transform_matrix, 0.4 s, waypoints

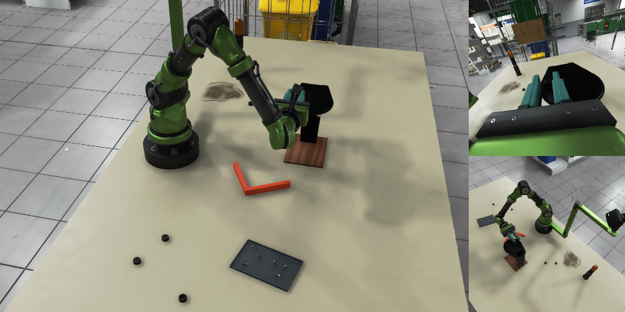R 361 60 215, 3 100 -5, 100 -3 0, 25. Camera 465 -1109 898, -19 77 -61, 97 23 -1
matrix: 0.004 1.000 0.026 0.361 0.046 -0.026 0.999 0.060 0.999 -0.003 -0.046 0.215; gripper: 0.025

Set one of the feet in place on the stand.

matrix: 0.022 1.000 0.020 0.361 0.474 -0.027 0.880 0.066 0.881 -0.010 -0.474 0.219
